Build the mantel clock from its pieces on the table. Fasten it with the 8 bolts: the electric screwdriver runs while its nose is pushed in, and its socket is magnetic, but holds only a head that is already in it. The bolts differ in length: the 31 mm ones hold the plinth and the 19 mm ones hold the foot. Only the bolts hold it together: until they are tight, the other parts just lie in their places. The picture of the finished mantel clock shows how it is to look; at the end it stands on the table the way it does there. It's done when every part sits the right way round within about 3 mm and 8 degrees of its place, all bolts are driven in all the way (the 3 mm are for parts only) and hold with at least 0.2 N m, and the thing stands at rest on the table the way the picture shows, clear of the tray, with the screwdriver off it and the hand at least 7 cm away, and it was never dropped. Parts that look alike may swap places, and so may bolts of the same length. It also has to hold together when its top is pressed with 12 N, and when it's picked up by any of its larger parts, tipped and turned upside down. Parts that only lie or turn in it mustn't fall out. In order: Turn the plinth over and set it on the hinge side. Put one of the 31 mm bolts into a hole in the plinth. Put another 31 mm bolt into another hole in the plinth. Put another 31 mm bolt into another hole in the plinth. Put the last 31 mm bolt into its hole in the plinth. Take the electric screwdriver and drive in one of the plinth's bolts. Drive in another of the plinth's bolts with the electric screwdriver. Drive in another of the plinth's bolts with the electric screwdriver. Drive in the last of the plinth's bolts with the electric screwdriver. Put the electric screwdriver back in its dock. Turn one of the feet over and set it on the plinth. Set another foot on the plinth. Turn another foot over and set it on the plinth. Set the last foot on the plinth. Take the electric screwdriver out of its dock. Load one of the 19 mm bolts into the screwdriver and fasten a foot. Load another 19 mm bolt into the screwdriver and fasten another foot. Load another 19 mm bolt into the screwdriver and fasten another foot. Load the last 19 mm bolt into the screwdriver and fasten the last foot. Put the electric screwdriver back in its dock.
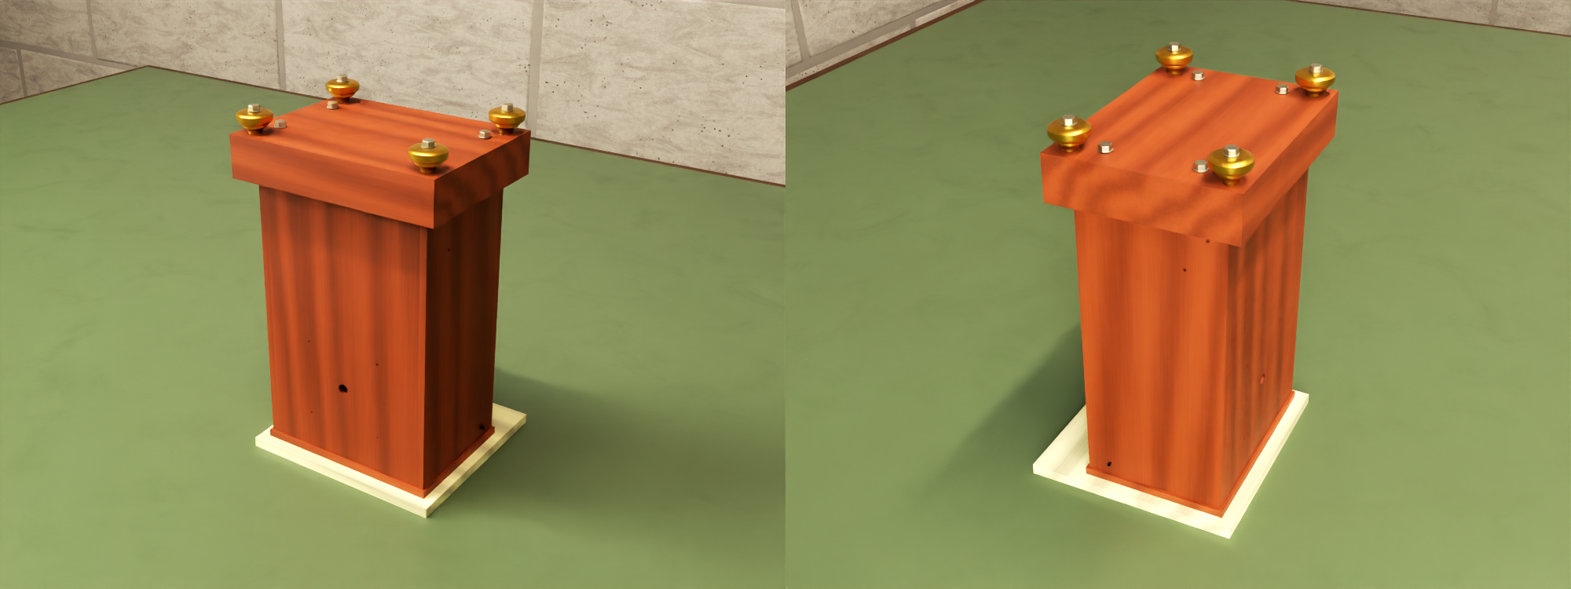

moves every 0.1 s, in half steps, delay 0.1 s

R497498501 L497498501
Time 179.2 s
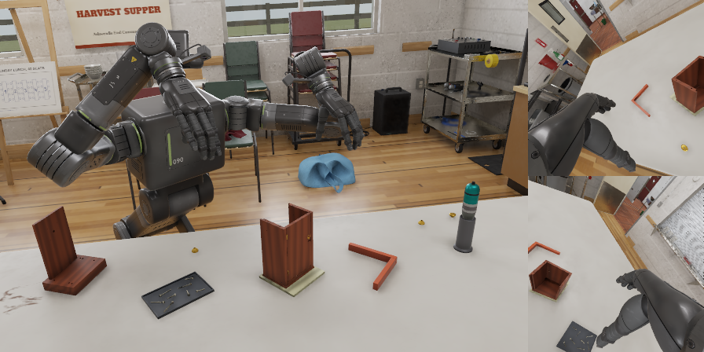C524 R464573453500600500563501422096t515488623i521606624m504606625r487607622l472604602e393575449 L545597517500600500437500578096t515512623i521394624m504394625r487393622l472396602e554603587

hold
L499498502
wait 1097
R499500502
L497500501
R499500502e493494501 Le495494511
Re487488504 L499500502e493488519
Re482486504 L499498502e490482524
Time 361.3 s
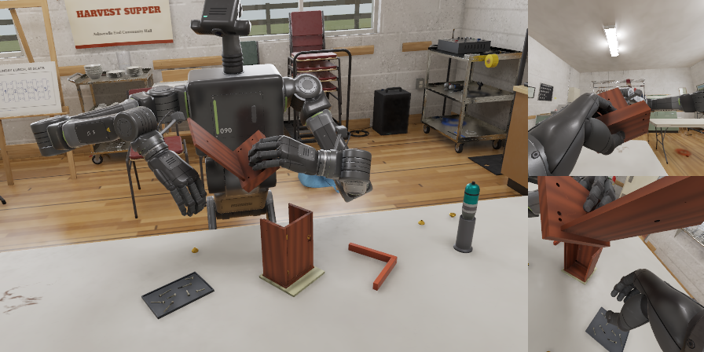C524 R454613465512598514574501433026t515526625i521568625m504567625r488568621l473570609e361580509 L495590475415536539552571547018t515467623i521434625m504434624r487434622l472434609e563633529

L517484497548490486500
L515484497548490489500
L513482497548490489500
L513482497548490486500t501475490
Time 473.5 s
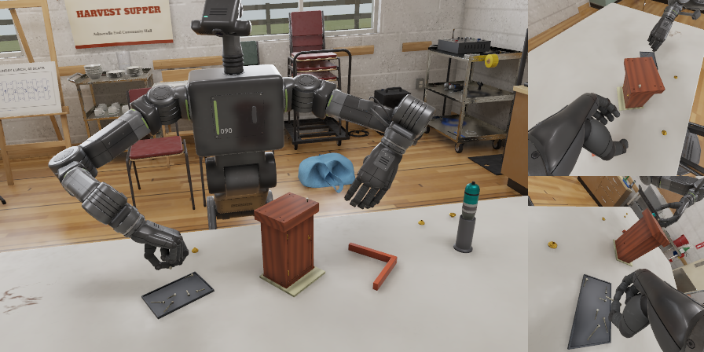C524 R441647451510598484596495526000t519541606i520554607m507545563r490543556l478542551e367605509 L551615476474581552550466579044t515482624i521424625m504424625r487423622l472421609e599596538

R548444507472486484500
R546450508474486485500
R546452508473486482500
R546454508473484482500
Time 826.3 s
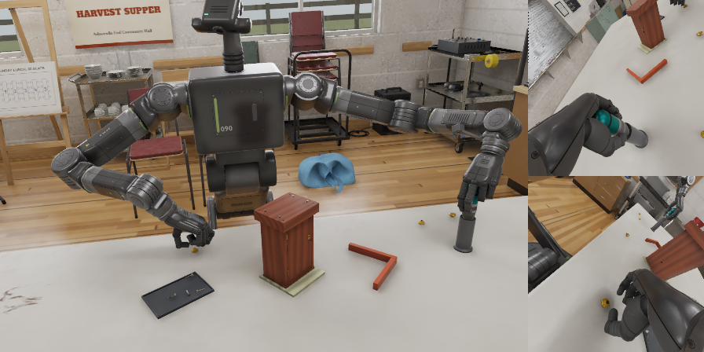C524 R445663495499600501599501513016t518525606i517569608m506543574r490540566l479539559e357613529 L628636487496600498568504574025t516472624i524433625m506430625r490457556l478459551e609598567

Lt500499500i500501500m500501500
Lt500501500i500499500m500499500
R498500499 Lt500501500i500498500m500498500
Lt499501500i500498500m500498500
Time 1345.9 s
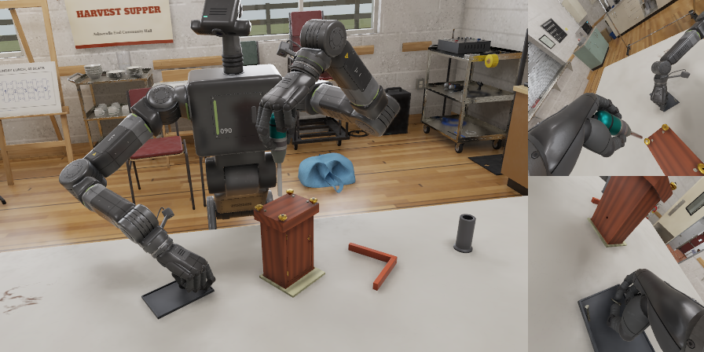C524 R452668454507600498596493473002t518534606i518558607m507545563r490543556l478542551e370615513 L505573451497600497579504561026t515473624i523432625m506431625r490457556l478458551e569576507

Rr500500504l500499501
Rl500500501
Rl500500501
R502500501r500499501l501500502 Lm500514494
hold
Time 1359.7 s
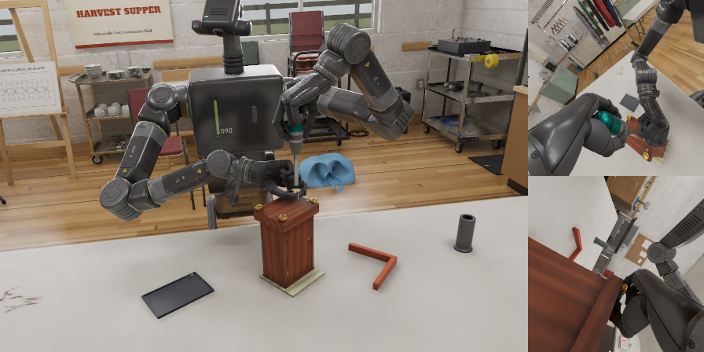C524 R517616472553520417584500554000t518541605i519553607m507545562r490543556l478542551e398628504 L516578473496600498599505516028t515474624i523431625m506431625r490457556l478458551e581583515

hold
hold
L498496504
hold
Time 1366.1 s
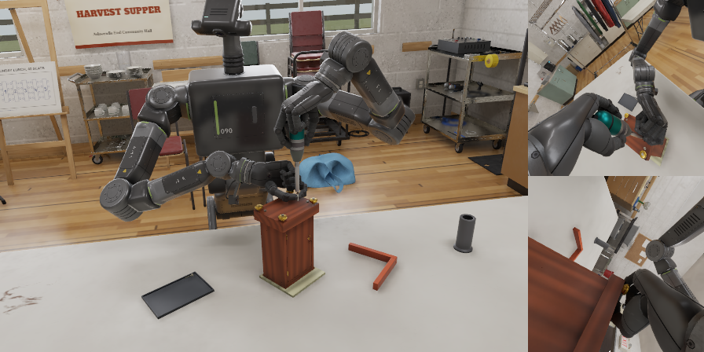C524 R517617472553520417584500554000t518541606i519554607m507545562r490543556l478542551e398628504 L516581473495600499599505516027t515473624i524431625m506430625r490457556l478458551e582585516

hold
hold
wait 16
L501498503
hold
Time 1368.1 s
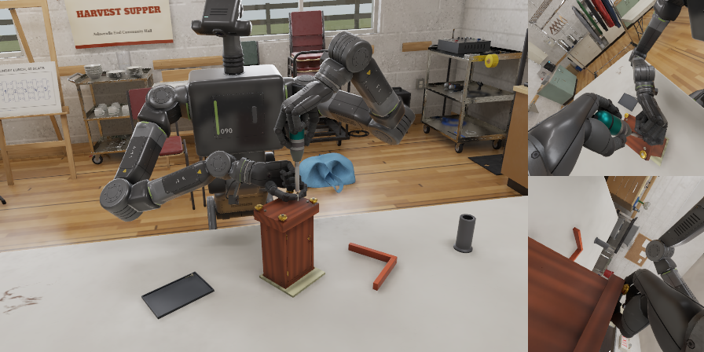C524 R517617472553520417584500554000t518541606i519554607m507545562r490543556l478542551e398628504 L516581473495600499599505516027t515473624i524431625m506430625r490457556l478458551e582585516

L498500504
hold
hold
L499496502
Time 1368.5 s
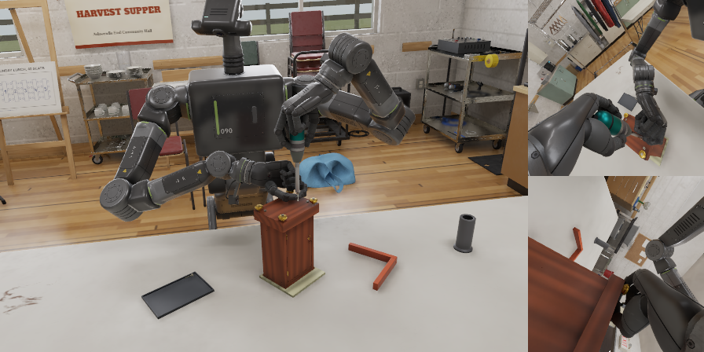C524 R517617472553520417584500554000t518541606i519554607m507545562r490543556l478542551e398628504 L517582473495600499599505516027t515473624i524431625m506431625r490457556l478458551e582586516

L499498502
hold
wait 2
L499498502
hold
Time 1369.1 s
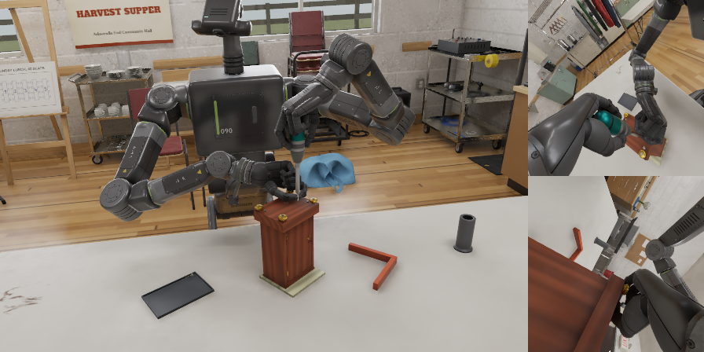C524 R517617472553520417584500554000t518541606i519554607m507545562r490543556l478542551e398628504 L517582473495600499599505516027t515473624i524431625m506431625r490457556l478458551e582586516

L498500504
hold
hold
L499496502i498507499
hold
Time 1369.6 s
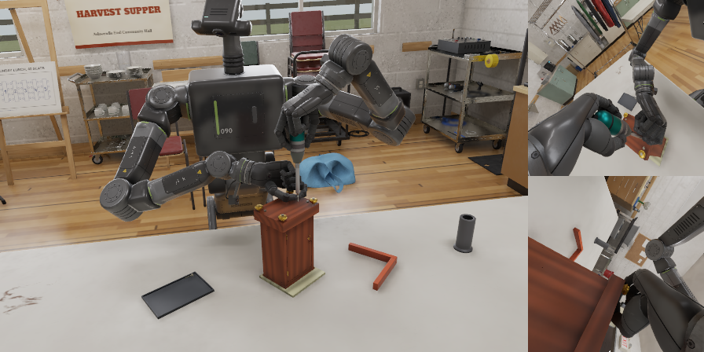C524 R517617472553520417584500554000t518541606i519554607m507545562r490543556l478542551e398628504 L517582473495600499599505516027t515473624i524431625m506431625r490457556l478458551e582586516

hold
Li499507498
hold
Lt501486496
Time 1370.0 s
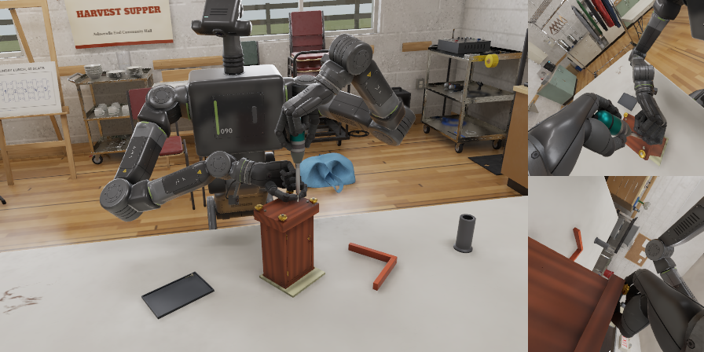C524 R517617472553520417584500554000t518541606i519554607m507545562r490543556l478542551e398628504 L517582473495600499599505516027t516473624i523431625m506431625r490457556l478458551e582586516

hold
hold
hold
Lt500486496
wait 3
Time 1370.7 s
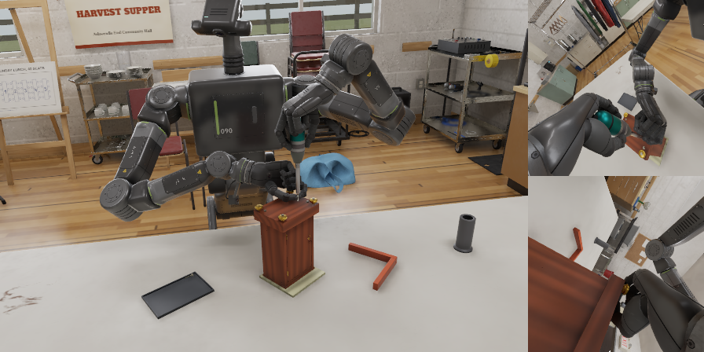C524 R517617472553520417584500554000t518541606i519554607m507545562r490543556l478542551e398628504 L517582473495600499599505516027t515473624i523431625m506431625r490457556l478458551e582586516

hold
hold
hold
hold
hold
Rt500505497
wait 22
L497496501500498500500
L497496501500486500500
L497498501500474500500
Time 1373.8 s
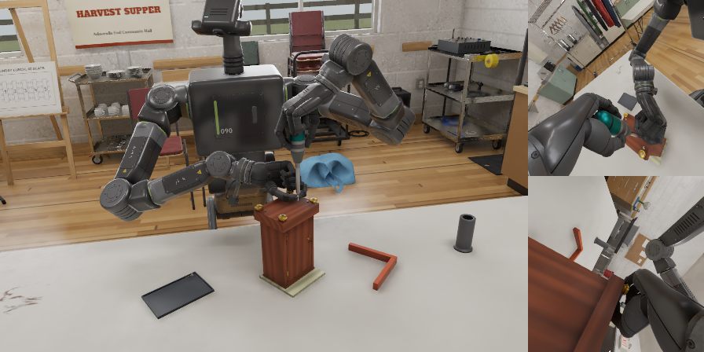C524 R517617472553520417584500554000t518541606i519554607m507545562r490543556l478542551e398628504 L517582473495600499598505518027t515473624i523431625m506431625r490457556l478458551e583586516

L498498504500468500500
L498496504500466500500
L499496502500466500500
L497496501498468499500t502485496
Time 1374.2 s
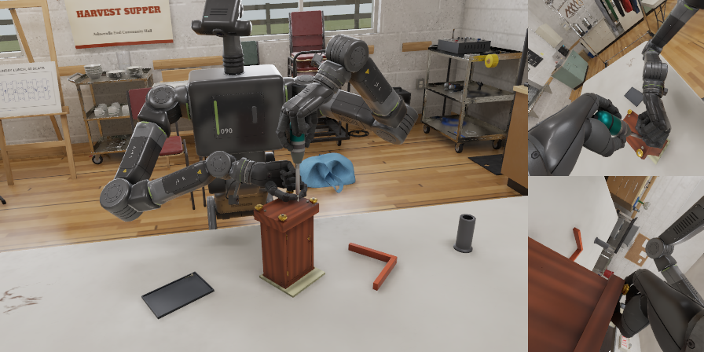C524 R517617472553520417584500554000t518541606i519554607m507545562r490543556l478542551e398628504 L517582473496600498592505538027t515473624i523431625m506431625r490457556l478458551e585586519

L496496503498468499500
L498496504500468500500
L498496504500468500500
Rt499505497 L498496504500468500500
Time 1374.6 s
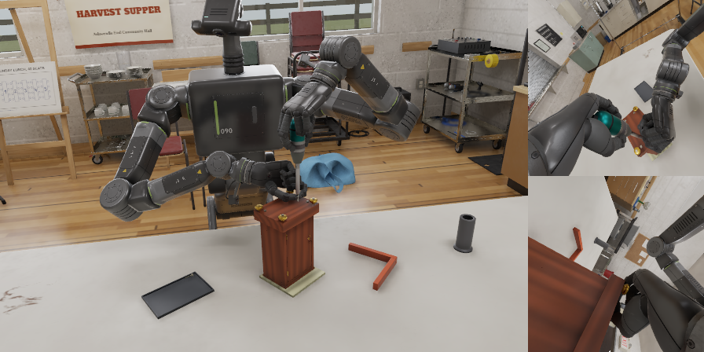C524 R517617472553520417584500554000t518541606i519554607m507545562r490543556l478542551e398628504 L517582473496600497581505559027t515473624i523431625m506431625r490457556l478458551e588585521

L498496504500468500500
L496496503500468500500
Ri501494496 L496496503498468499500
L498496504498468499500
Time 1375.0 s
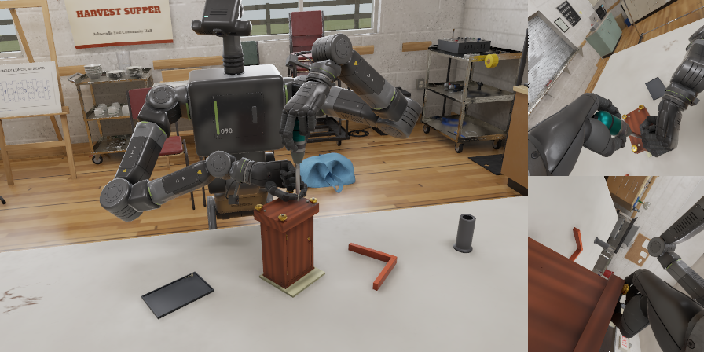C524 R517617472553520417584500554000t517541606i519554607m507545562r490543556l478542551e398628504 L517582473497600496562505579027t515473624i523431625m506431625r490457556l478458551e588583521

L498496504500468500500
L496496503500470500500t501486496
Rt501505498 L496496503501482498500
L498496504501498498500
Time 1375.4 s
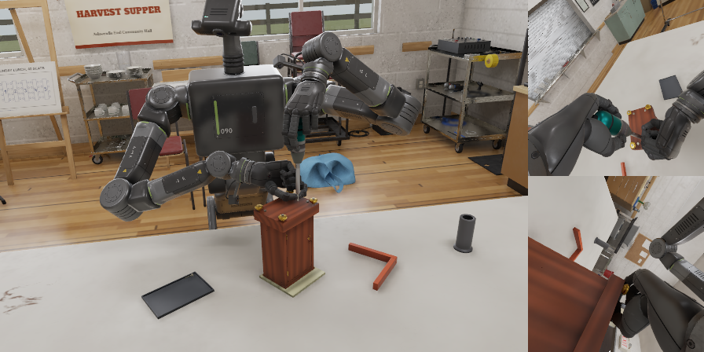C524 R517617472553520417584500554000t517541605i519554607m507545562r490543556l478542551e398628504 L516582474498600495543505590028t515473624i523431625m506431625r490457556l478458551e588581520

L499496502500516500500
L500496500500530500500
L500498500500536500500
L499496502500538500500
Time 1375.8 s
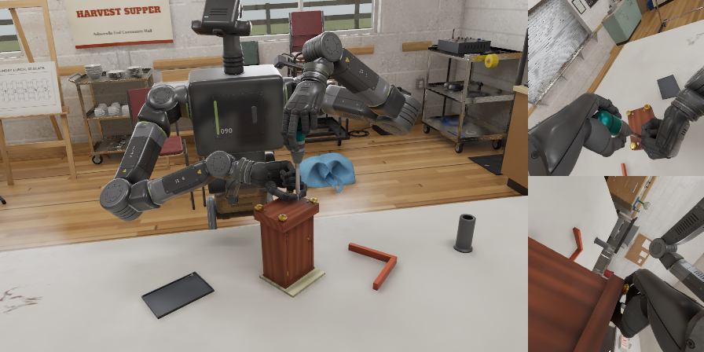C524 R517617472553520417584500554000t517541606i519554607m507545562r490543556l478542551e398628504 L517582473498600496555504584027t515473624i523431625m506431625r490457556l478458551e588582521

L499496502499538502500
L499496502499538502500
L499496502500538500500
L497496501500534500500
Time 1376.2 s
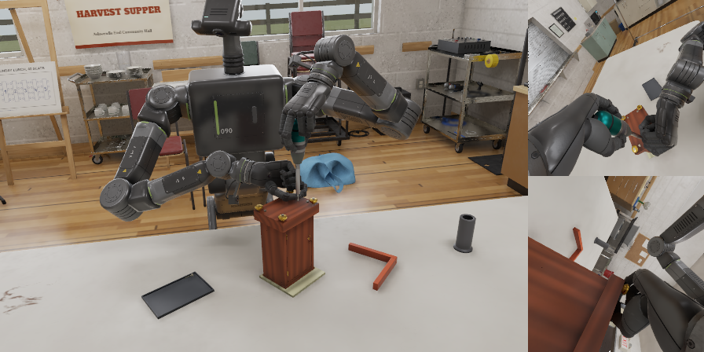C524 R517617472553520417584500554000t517541606i519554607m507545562r490543556l478542551e398628504 L517583473496600497574505568028t515473624i523431625m506431625r490457556l478458551e588585521

L497496501500520500500
hold
L498498504
hold
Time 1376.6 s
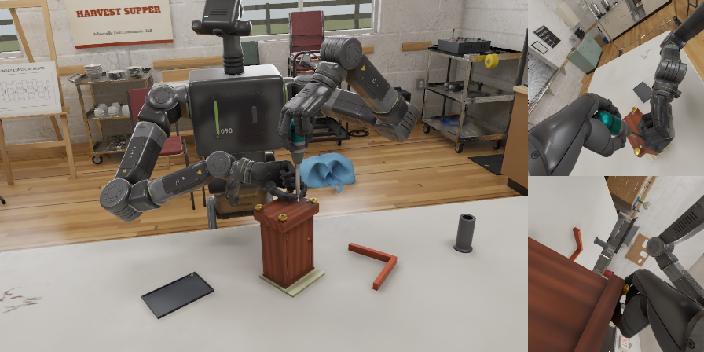C524 R517617472553520417584500554000t517541606i519554607m507545562r490543556l478542551e398628504 L517583473496600497584505555027t515473624i523431625m506431625r490457556l478458551e587586520

L499498502
hold
hold
hold
Lt500486496
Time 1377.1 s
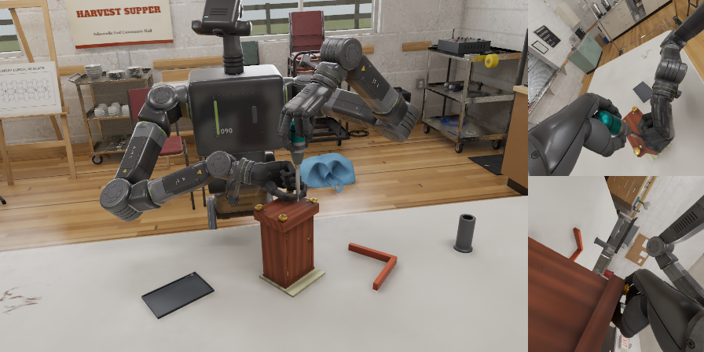C524 R517617472553520417584500554000t517541606i519554607m507545562r490543556l478542551e398628504 L517583473496600497583505555027t515473624i523431625m506431625r490457556l478458551e587586520

hold
hold
hold
hold
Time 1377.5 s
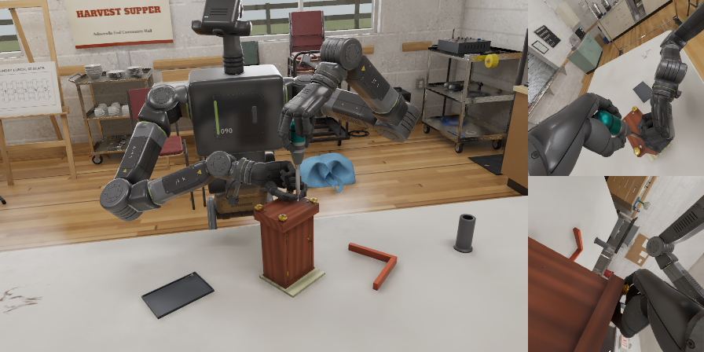C524 R517617472553520417584500554000t518541606i519554607m507545562r490543556l478542551e398628504 L517583473496600497583505555027t514473624i523431625m506431625r490457556l478458551e587586520

Lt501486496
hold
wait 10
Lt502486496
hold
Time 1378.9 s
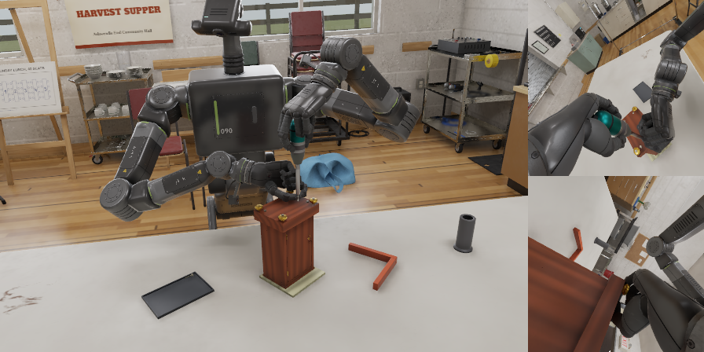C524 R517617472553520417584500554000t518541606i519554607m507545562r490543556l478542551e398628504 L517583473496600497583505555027t515473624i523431625m506431625r490457556l478458551e587586520

hold
hold
hold
Lt501486496
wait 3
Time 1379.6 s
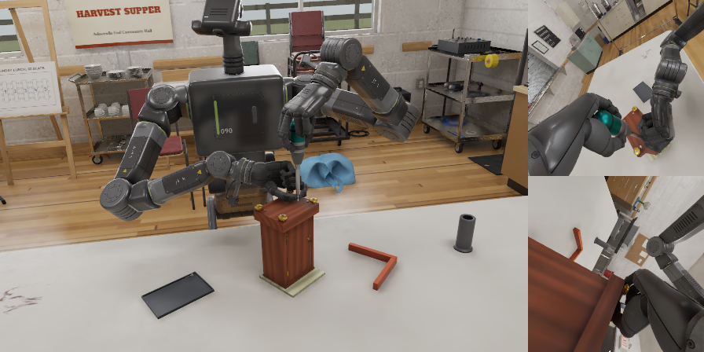C524 R517617472553520417584500554000t518541606i519554607m507545562r490543556l478542551e398628504 L517583473496600497583505555027t515473624i523431625m506431625r490457556l478458551e587586520

hold
Rt501504498i501495497
Rt501503498
Ri501496497
Rt500502499i501496498m500500501
Ri501497498r500500501l500499501
Rm500499502
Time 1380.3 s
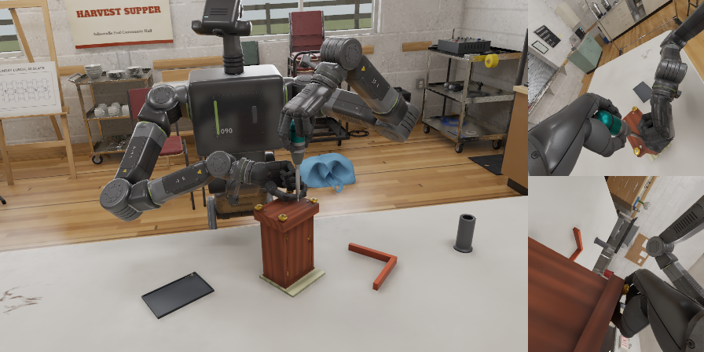C524 R517617472553520417584500554000t518541606i519554607m507545562r490543556l478542551e398628504 L517583473496600497583505555027t515473624i523431625m506431625r490457556l478458551e587586520

Rt500502499m500499502r500500502
Rm500499502r500499501l501500501
Rm500500502r500499501l501500501
Rr500499501l501500501 L498494504
Rl500499501 L498490504
Rm500500501 L497484501
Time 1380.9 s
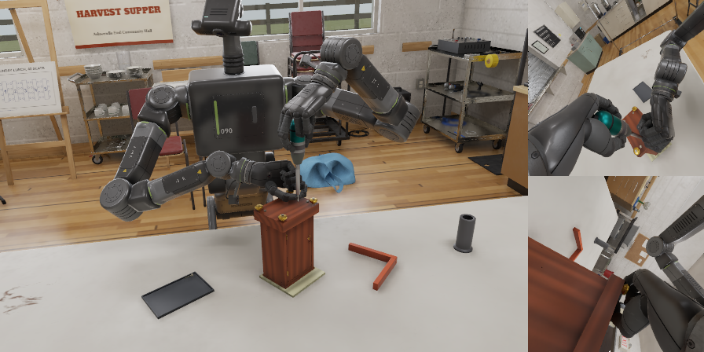C524 R517617472553520417584500554000t518541606i519554607m507544566r490542558l479541553e398628504 L517583473496600498583505555028t515473624i523431625m506431625r490457556l478458551e587586520

Rr500500501 L497480501
Ri500498498 L497478501
L499478502
L498478504t500486496
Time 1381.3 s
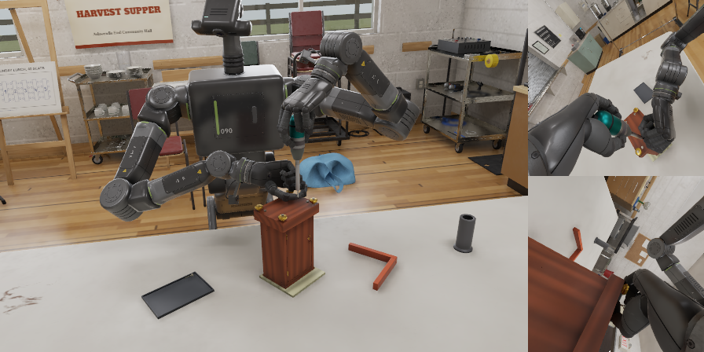C524 R517617472553520417584500554000t518541605i519553607m507544567r490541559l478540553e398628504 L516579473496600497583505555027t515473624i523431625m506431625r490457556l478458551e586584519

Ri500499501l501500501 L498482504
L499486502
L499490502
Ri500499500 Lt501486496
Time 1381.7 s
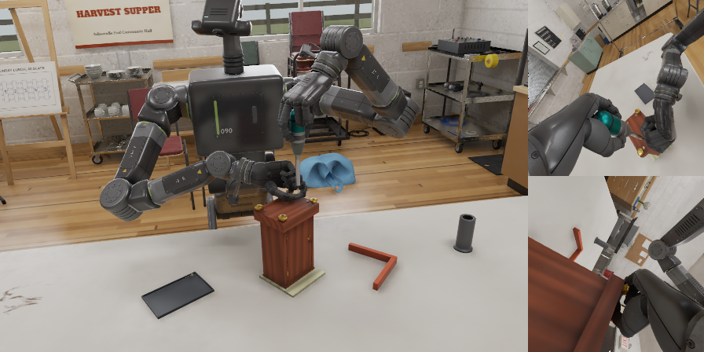C524 R517617472553520417584500554000t518542606i519552607m507544567r490542560l479540554e398628504 L517577473496600497583505555027t514473624i523431625m506431625r490457556l478458551e586582519

Rt500502499
hold
hold
hold
Lt502486496
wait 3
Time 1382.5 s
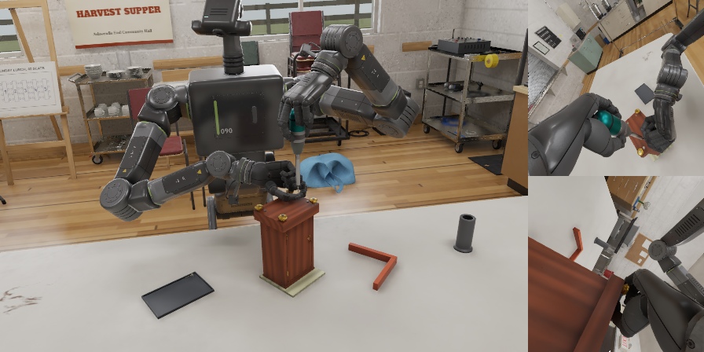C524 R517617472553520417584500554000t518542606i519552607m507544567r490542560l479540554e398628504 L517577473496600497583505555028t515473624i523431625m506431625r490457556l478458551e586582519

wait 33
Lm500508497
hold
Li500507498
R495492504 Lt501486497
R489484512502500501500
